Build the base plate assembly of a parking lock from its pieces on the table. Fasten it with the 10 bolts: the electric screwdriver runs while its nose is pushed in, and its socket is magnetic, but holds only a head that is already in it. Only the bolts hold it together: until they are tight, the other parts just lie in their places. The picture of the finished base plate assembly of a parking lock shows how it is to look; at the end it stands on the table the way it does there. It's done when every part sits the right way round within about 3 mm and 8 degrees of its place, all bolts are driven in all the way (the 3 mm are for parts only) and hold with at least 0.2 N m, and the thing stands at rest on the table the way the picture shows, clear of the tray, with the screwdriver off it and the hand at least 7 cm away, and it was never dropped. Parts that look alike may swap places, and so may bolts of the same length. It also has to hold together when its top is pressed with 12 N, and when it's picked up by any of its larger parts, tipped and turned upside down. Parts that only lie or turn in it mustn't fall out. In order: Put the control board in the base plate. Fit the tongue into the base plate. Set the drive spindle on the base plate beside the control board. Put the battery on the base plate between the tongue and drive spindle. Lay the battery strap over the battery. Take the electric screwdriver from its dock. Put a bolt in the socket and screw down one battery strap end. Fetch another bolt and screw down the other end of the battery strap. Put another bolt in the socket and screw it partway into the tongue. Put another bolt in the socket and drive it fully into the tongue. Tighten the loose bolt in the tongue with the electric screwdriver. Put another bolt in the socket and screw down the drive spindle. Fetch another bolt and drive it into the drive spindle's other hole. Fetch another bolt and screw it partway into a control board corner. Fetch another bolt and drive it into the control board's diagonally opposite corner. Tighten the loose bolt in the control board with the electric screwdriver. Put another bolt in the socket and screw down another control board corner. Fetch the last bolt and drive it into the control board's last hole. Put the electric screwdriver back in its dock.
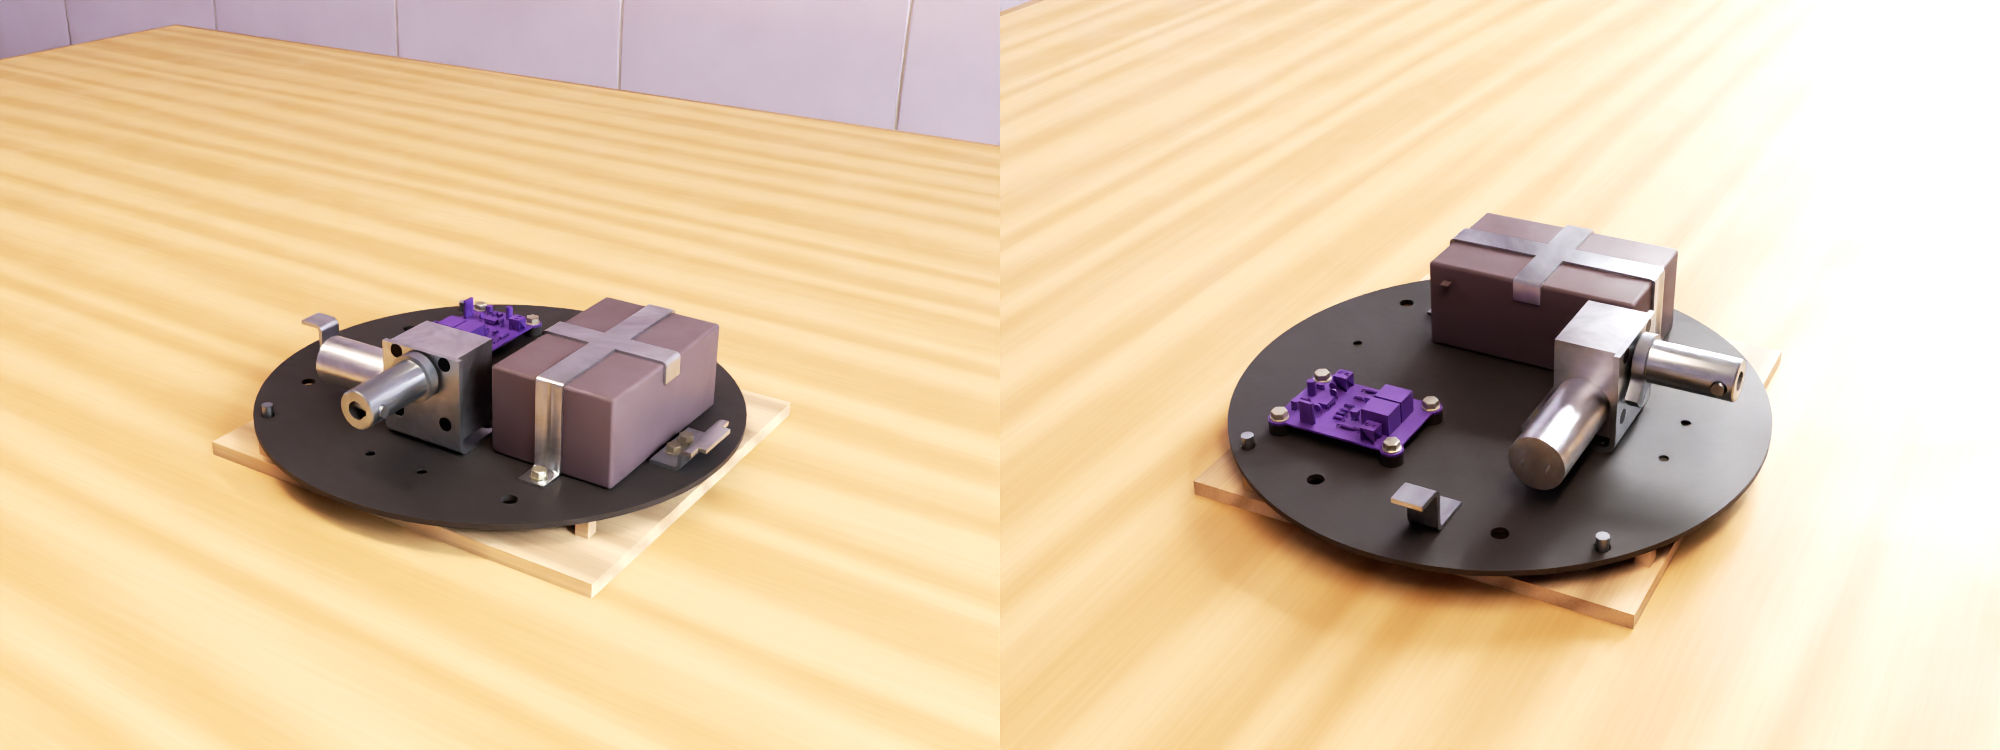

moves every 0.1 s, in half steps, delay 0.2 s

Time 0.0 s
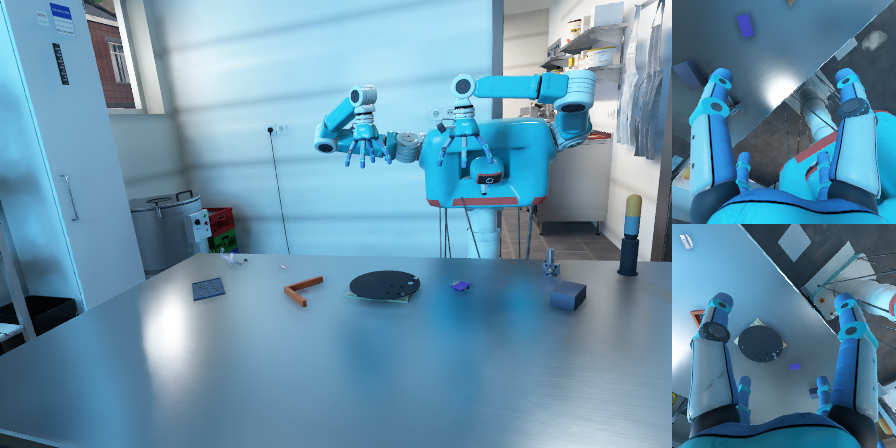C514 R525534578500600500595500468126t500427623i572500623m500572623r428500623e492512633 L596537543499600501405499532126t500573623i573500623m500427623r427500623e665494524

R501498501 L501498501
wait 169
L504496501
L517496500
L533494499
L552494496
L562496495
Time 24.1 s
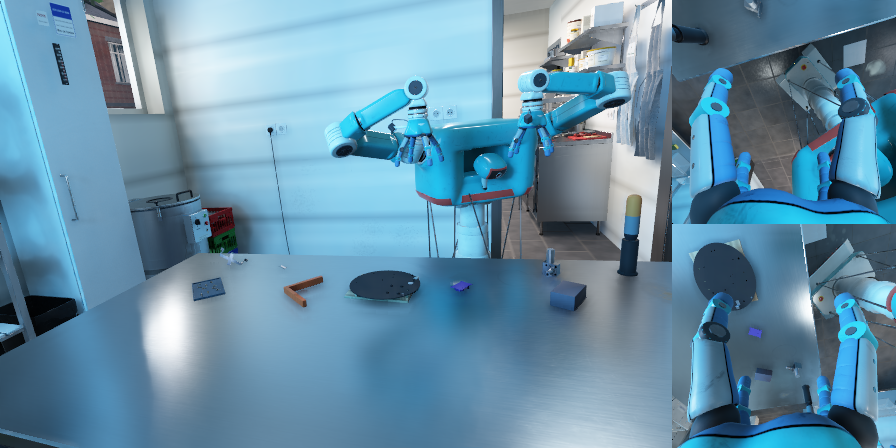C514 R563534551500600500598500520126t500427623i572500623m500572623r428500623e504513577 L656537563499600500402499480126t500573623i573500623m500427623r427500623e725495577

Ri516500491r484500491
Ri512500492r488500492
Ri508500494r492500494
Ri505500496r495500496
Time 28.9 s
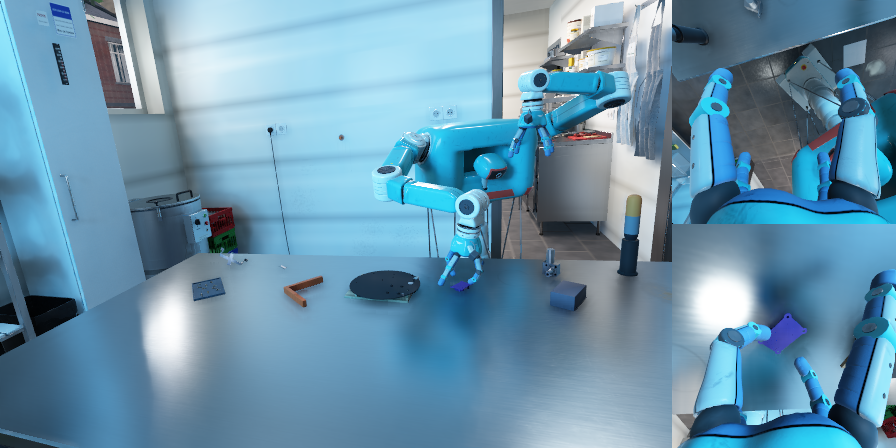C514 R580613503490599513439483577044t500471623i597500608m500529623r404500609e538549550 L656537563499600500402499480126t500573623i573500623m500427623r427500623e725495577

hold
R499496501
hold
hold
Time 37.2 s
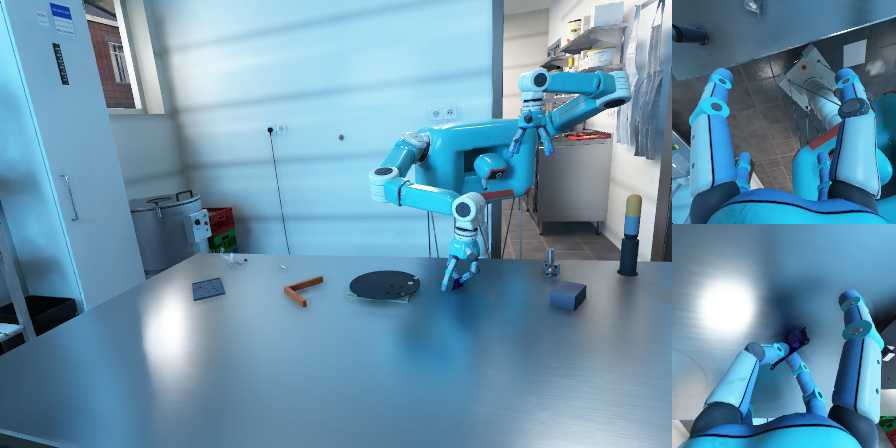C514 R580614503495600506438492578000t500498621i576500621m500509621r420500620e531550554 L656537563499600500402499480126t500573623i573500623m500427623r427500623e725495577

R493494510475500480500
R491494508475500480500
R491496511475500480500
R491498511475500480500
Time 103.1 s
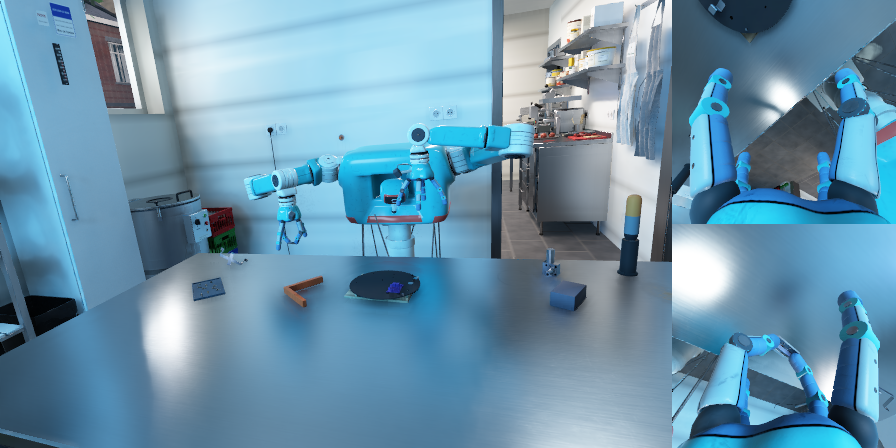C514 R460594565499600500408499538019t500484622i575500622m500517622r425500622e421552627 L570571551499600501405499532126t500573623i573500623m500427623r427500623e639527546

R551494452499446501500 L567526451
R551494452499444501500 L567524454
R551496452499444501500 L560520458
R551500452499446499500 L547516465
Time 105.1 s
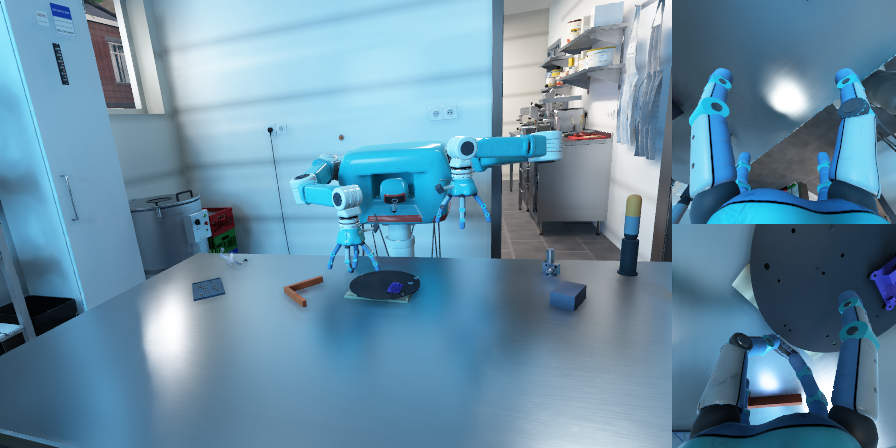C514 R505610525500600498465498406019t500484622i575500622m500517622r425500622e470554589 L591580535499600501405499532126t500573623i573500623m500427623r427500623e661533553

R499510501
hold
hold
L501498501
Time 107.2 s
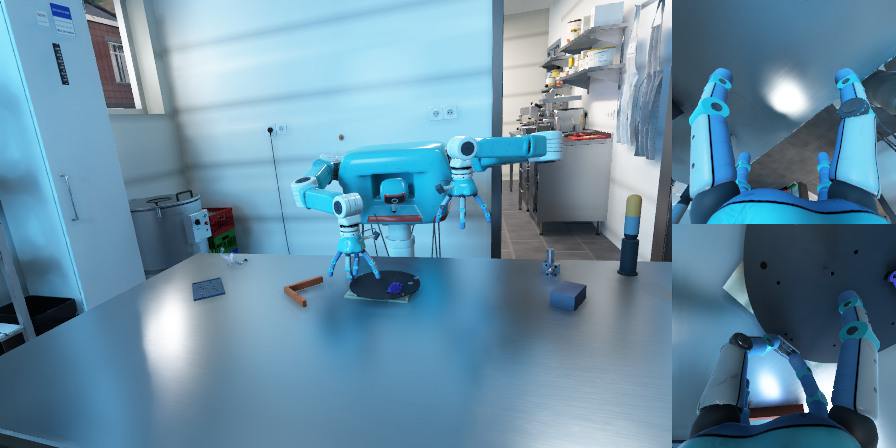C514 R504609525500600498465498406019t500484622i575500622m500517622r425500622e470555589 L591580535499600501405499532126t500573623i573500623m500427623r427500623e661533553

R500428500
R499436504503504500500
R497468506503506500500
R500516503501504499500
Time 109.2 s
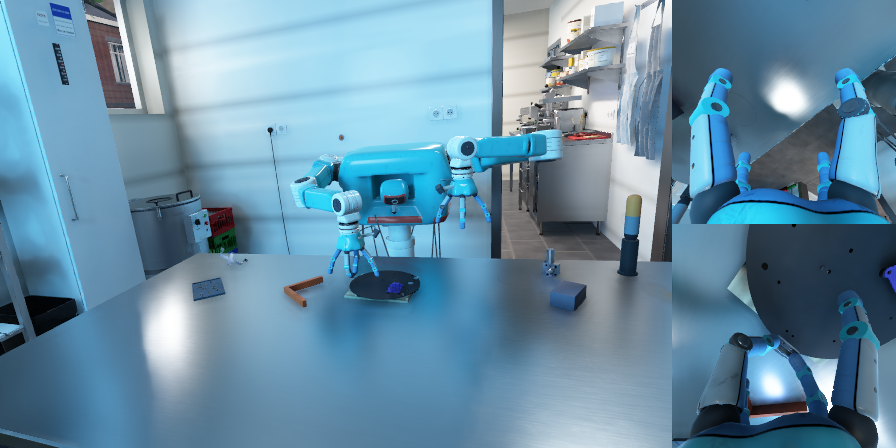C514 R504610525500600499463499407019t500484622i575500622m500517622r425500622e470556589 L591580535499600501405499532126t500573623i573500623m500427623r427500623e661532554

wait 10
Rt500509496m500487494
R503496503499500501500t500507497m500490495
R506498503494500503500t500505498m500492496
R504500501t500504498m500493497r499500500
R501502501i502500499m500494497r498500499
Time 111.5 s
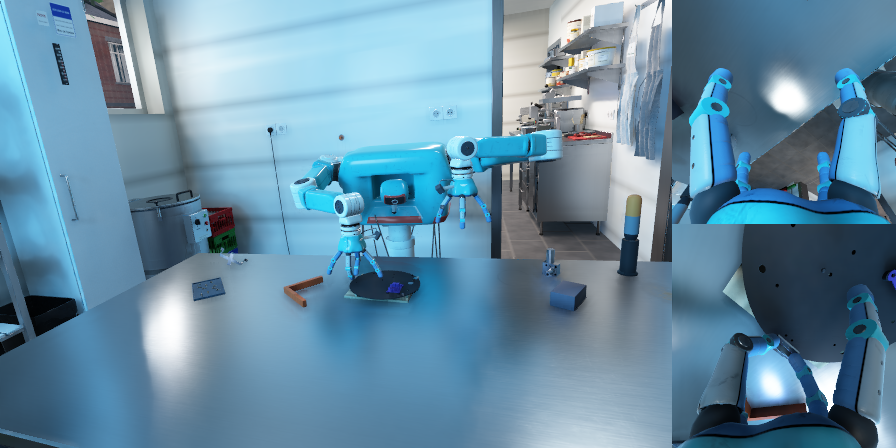C514 R505612525499600496463496407019t500484623i584500618m500517622r416500618e469557589 L591580535499600501405499532126t500573623i573500623m500427623r427500623e661532554

R501496501
hold
Ri501500499r499500499
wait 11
R501492501504502499500
R501490501509502497500
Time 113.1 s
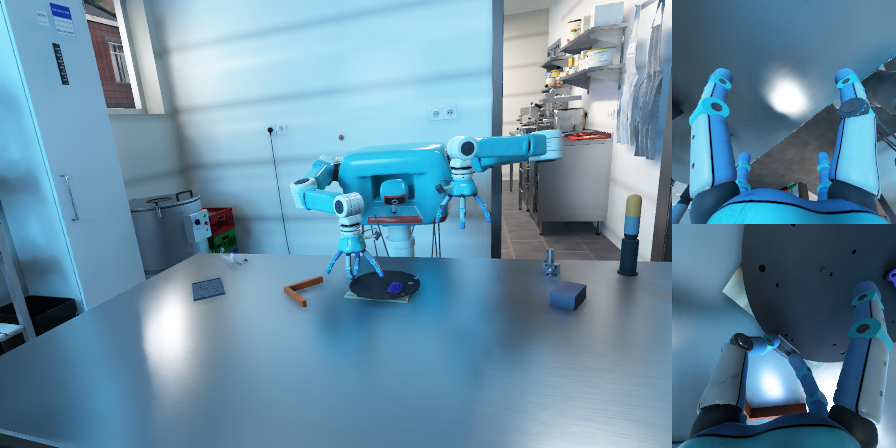C514 R505612525499600497462497407019t500484623i586500616m500517622r414500616e469557589 L591580535499600501405499532126t500573623i573500623m500427623r427500623e661532554

hold
R500498503501500499500
R500500503
R499500501
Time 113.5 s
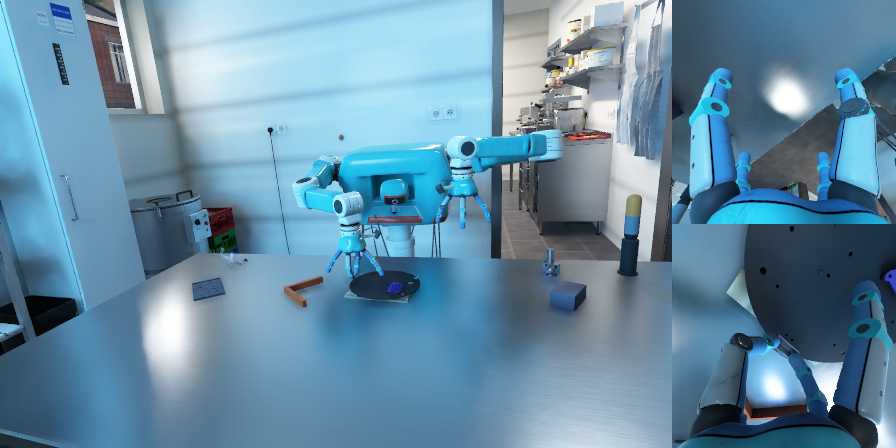C514 R505611525501600500462501408019t500484623i586500616m500517622r414500616e471556589 L591580535499600501405499532126t500573623i573500623m500427623r427500623e661532554

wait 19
R501498501
Ri501500500m500498499r499500500
Rt500499500i504500497m500500499r496500497
Rt500496500i508500495m500503500r492500494
Rt500494501i509500493m500505501r491500493
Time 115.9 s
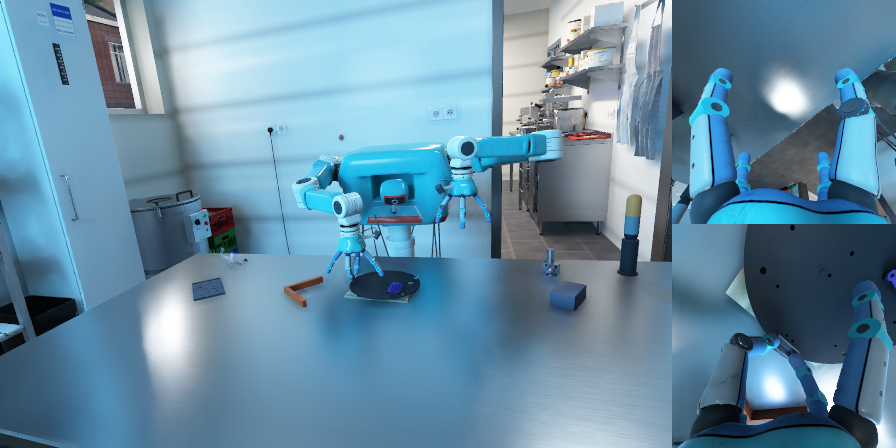C514 R505612525501600500462501408019t500484623i587500616m500517622r413500616e471556589 L591580535499600501405499532126t500573623i573500623m500427623r427500623e661532554

hold
hold
Rt500496500m500504501
Rm500504500
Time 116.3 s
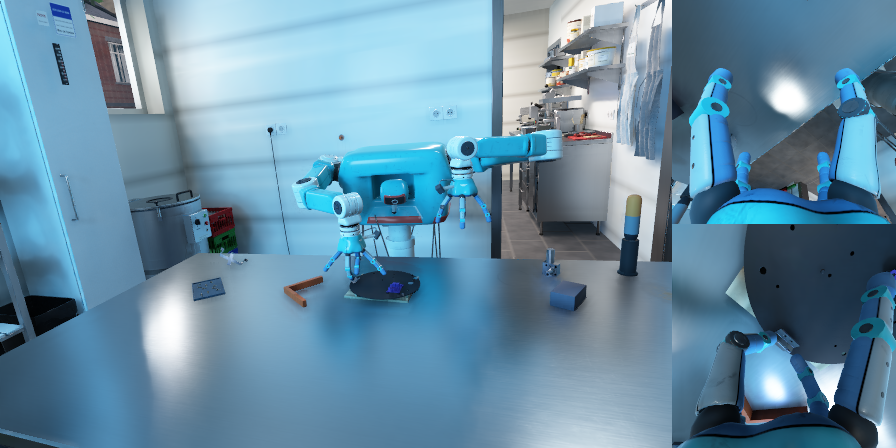C514 R505612525501600500462501408029t500479623i595500609m500521623r404500609e471556589 L591580535499600501405499532126t500573623i573500623m500427623r427500623e661532554

Rm500503500
hold
Rt500498500m500503500
Rm500502500
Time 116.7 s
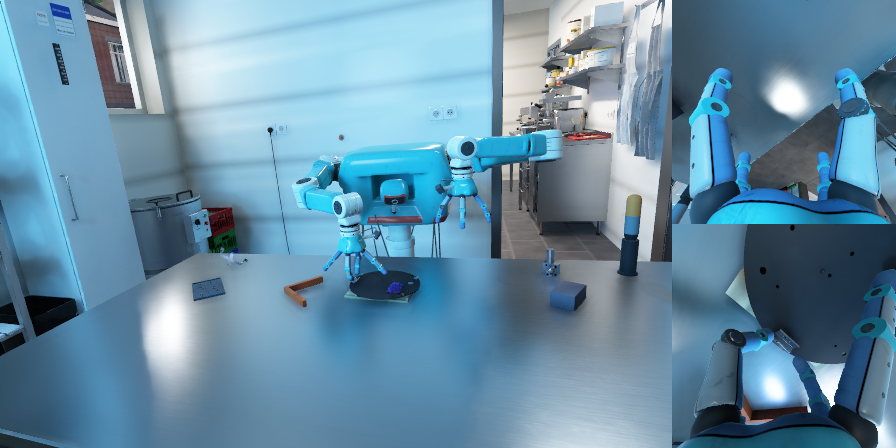C514 R505612525501600500462501408038t500475623i596500609m500526623r404500608e471556589 L591580535499600501405499532126t500573623i573500623m500427623r427500623e661532554

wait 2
R500492503
R500480503
R500466500t500498500m500502500
R500454500
R500450500t500497500m500503500
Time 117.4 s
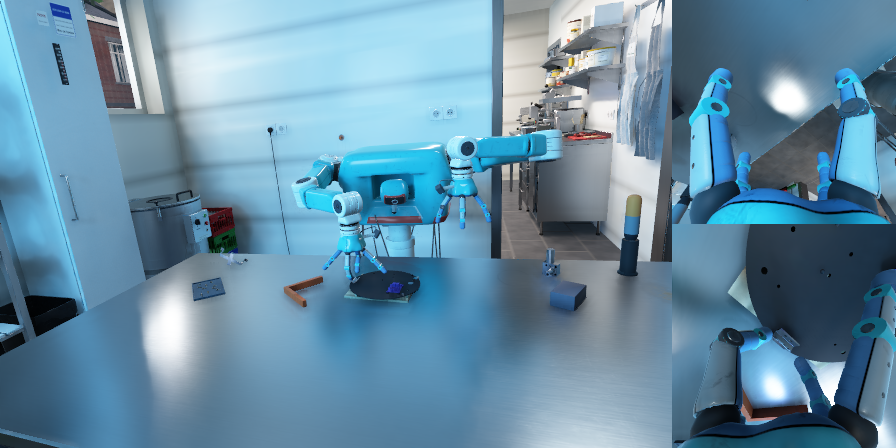C514 R505609525501600500462501408039t500474623i596500609m500526623r404500608e471555588 L591580535499600501405499532126t500573623i573500623m500427623r427500623e661532554

R501456501
R501470501
R500484503
R500494503
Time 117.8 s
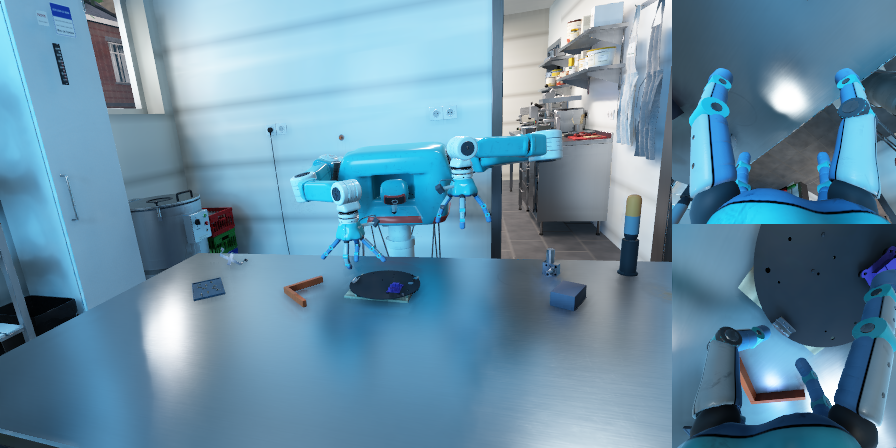C514 R505600525501600500462501408045t500471623i596500609m500529623r404500608e470550588 L591580535499600501405499532126t500573623i573500623m500427623r427500623e661532554

hold
hold
hold
hold
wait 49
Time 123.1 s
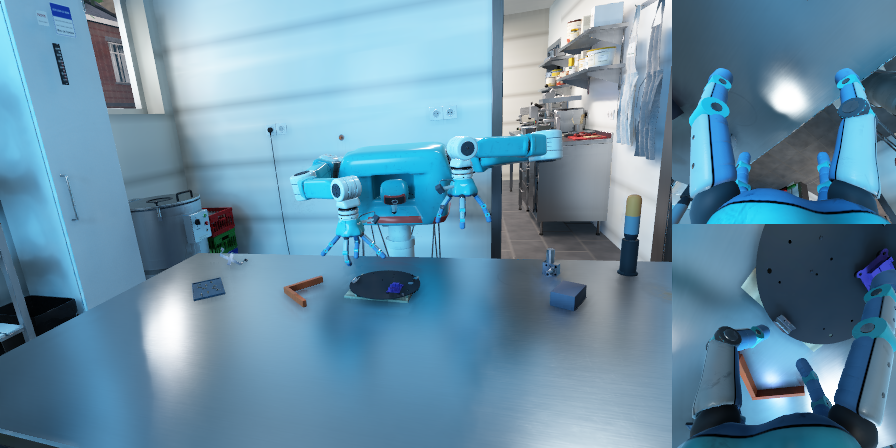C514 R505599525501600500462501408046t500470623i596500609m500530623r404500608e470550588 L591580535499600501405499532126t500573623i573500623m500427623r427500623e661532554

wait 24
R501492501
R501480501
R501470501
R501470501
R501476501
hold
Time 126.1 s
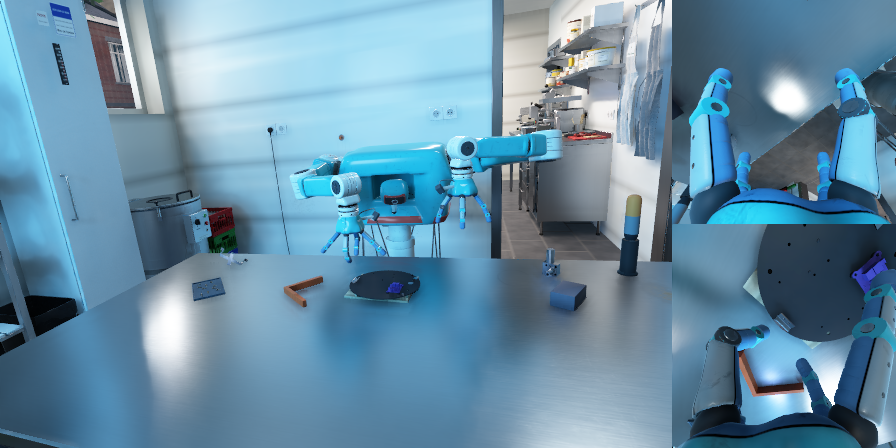C514 R505595525501600500462501408046t500470623i596500609m500530623r404500608e470547588 L591580535499600501405499532126t500573623i573500623m500427623r427500623e661532554

hold
hold
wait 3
B507500500
B518500500
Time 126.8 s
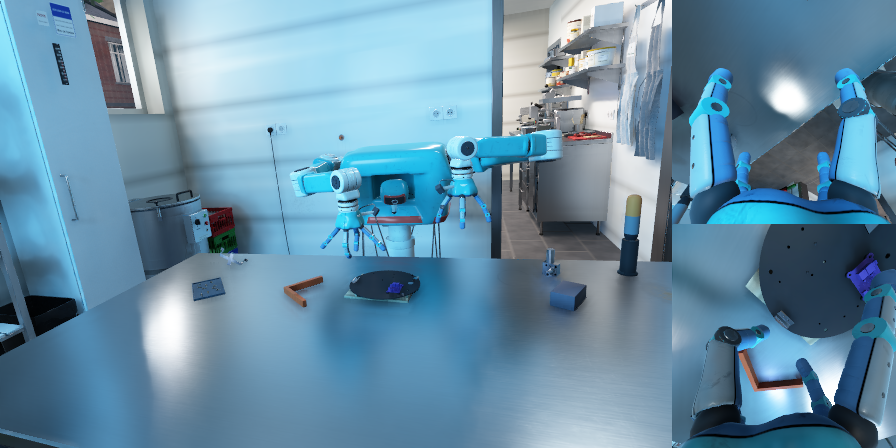C514 R505593525501600500462501408046t500470623i596500609m500530623r404500608e470547588 L591580535499600501405499532126t500573623i573500623m500427623r427500623e661532554

B523500500
B518500500
hold
hold
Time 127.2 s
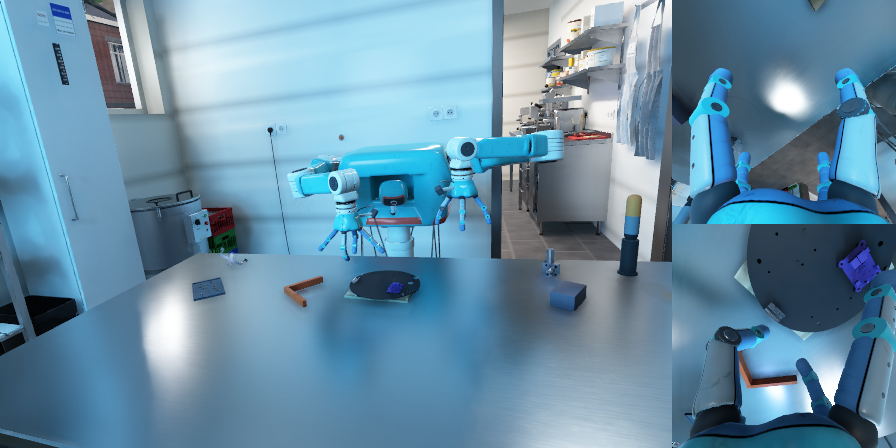C514 R502594517501600501462501408046t500470623i596500609m500530623r404500608e468547580 L589580526500600501405499532126t500573623i573500623m500427623r427500623e658532546

hold
hold
hold
hold
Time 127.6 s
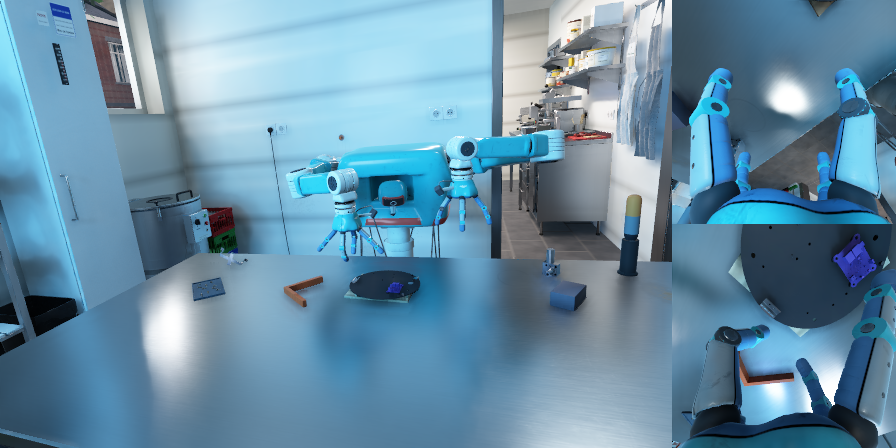C514 R502593517501600500462501408046t500470623i596500609m500530623r404500608e468547580 L589580527499600501405499532126t500573623i573500623m500427623r427500623e658532546

hold
hold
hold
hold
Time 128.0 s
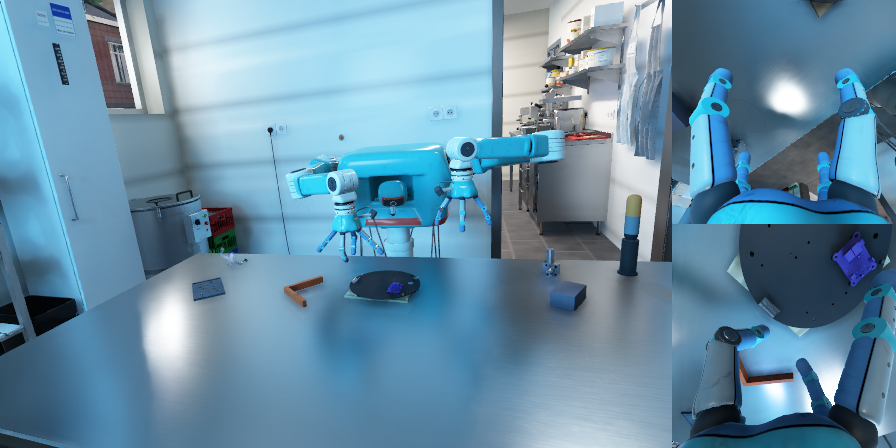C514 R502594517501600500462501408046t500470623i596500609m500530623r404500608e468547580 L589580527499600501405499532126t500573623i573500623m500427623r427500623e658532546

hold
hold
hold
hold
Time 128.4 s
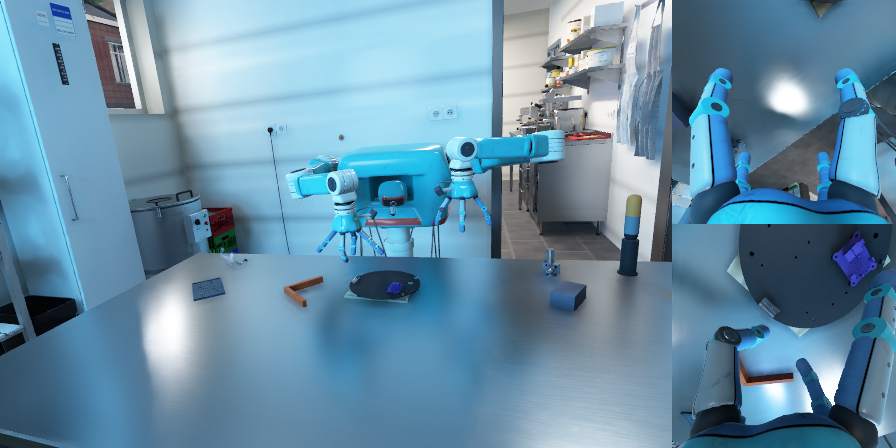C514 R502593517501600500462501408046t500470623i596500609m500530623r404500608e468547580 L589580527499600501405499532126t500573623i573500623m500427623r427500623e658532546

hold
hold
hold
hold
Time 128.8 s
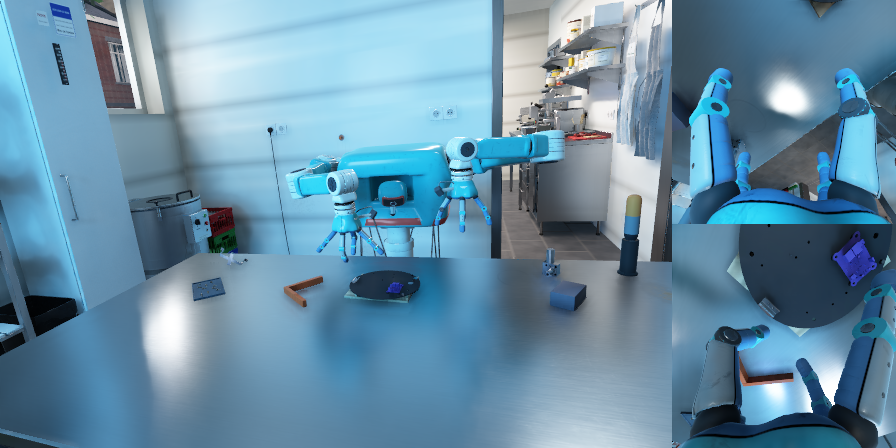C514 R502593517501600500462501408046t500470623i596500609m500530623r404500608e468547580 L589580527499600501405499532126t500573623i573500623m500427623r427500623e658532546

hold
hold
hold
hold
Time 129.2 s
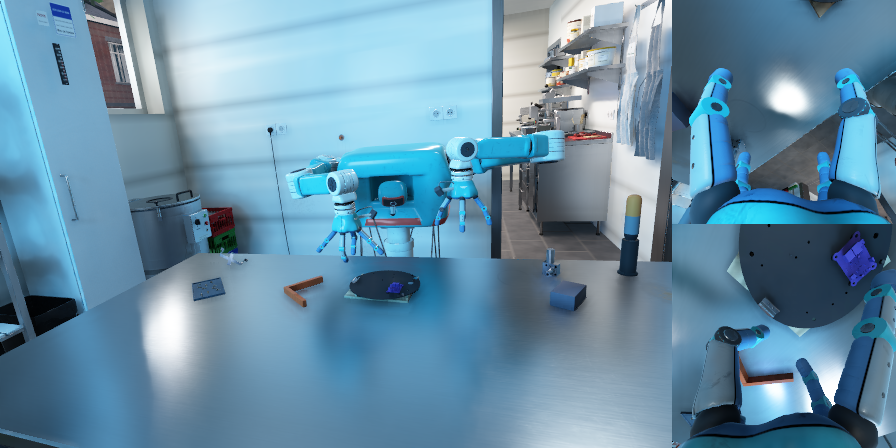C514 R502593517501600500462501408046t500470623i596500609m500530623r404500608e468547580 L589580527499600501405499532126t500573623i573500623m500427623r427500623e658532546

hold
hold
hold
hold
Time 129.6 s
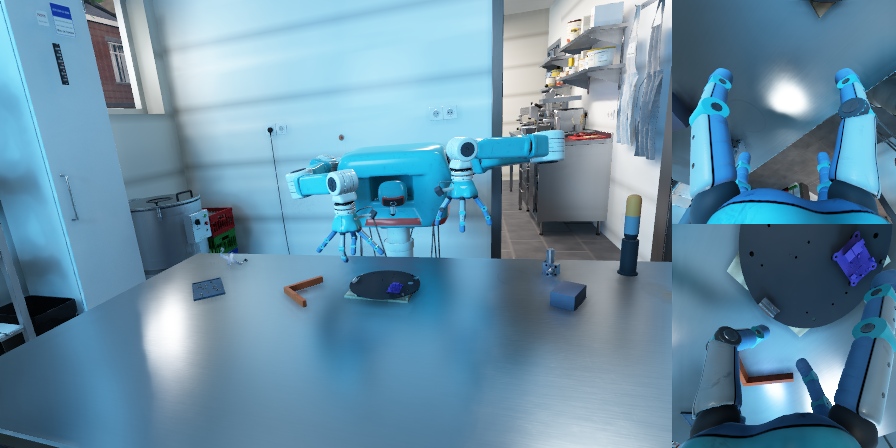C514 R502593517501600500462501408046t500470623i596500609m500530623r404500608e468547580 L589580527499600501405499532126t500573623i573500623m500427623r427500623e658532546

hold
hold
hold
hold
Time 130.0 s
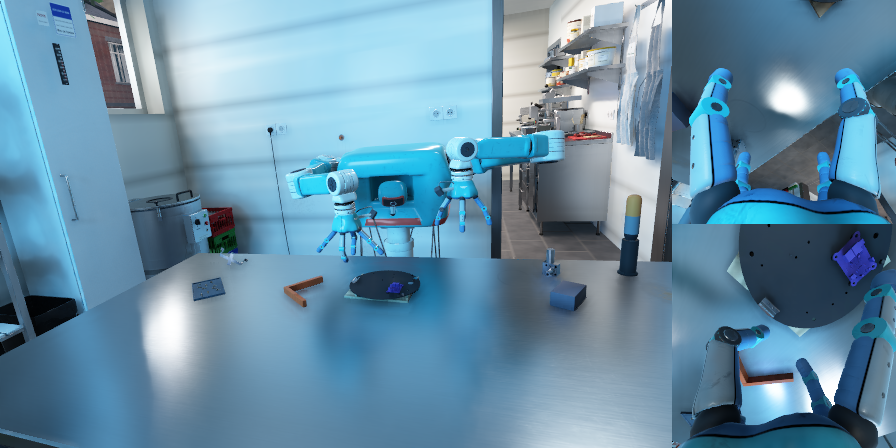C514 R502593517501600500462501408046t500470623i596500609m500530623r404500608e468547580 L589580527499600501405499532126t500573623i573500623m500427623r427500623e658532546

hold
hold
R500498503500506500500
R501498504500520500500
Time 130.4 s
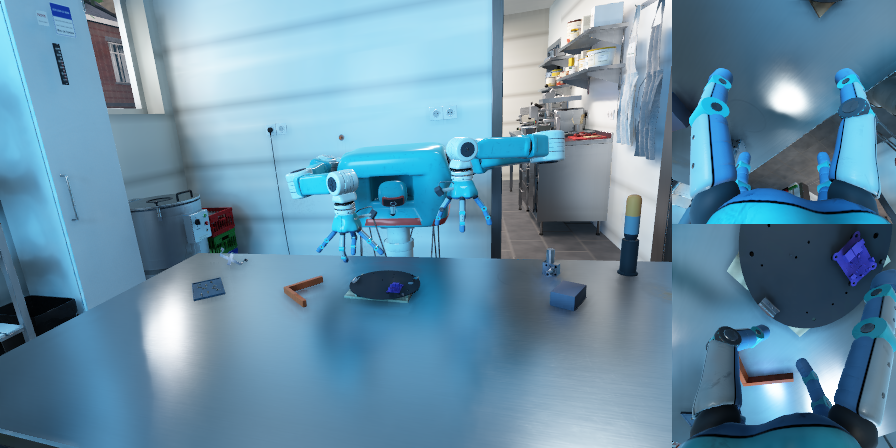C514 R502593517501600500462501408046t500470623i596500609m500530623r404500608e468547580 L589580527499600501405499532126t500573623i573500623m500427623r427500623e658532546

R501498504500536500500
R501496504500550500500
R501496507500558500500
R503498509500562500500
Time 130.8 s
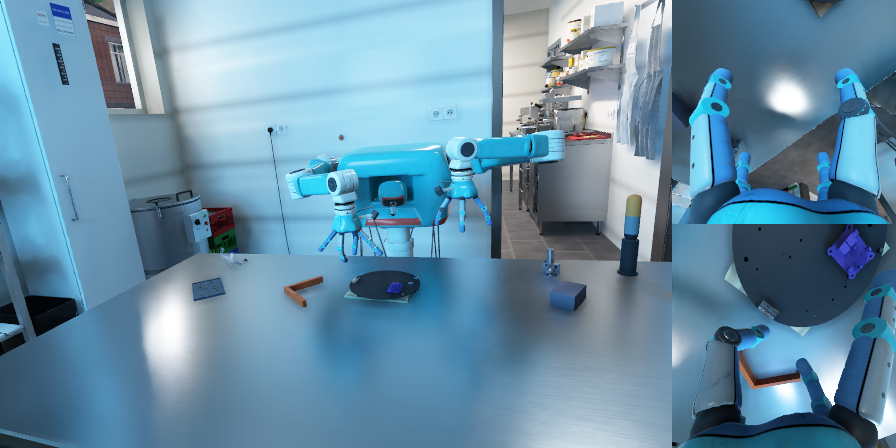C514 R503594518501600500444501417046t500470623i596500609m500530623r404500608e467547580 L589580527499600501405499532126t500573623i573500623m500427623r427500623e658532546

R503498509501564501500t500499500m500501500
R501498507501564501500
R503496506500562500500
R501496507500562500500
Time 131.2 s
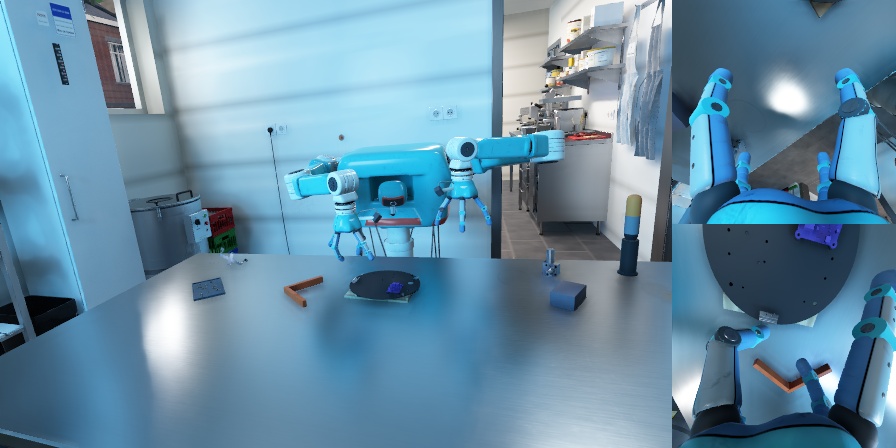C514 R503594519500600501412501452047t500470623i596500609m500530623r404500608e466547580 L589580527499600501405499532126t500573623i573500623m500427623r427500623e658532546

R503498509500564500500
R503498509500564500500
R501498507500562500500
R501496507501562501500e499510501
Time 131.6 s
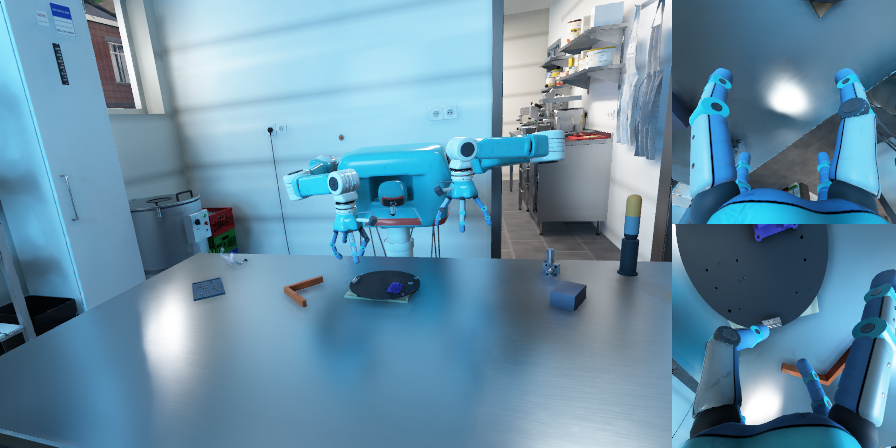C514 R504594520501600500400501498048t500469623i596500609m500530623r404500608e465548581 L589580527499600501405499532126t500573623i573500623m500427623r427500623e658532546

R501496507501564501500
R504498507500564500500
R501496507499562501500
R501496507499562501500
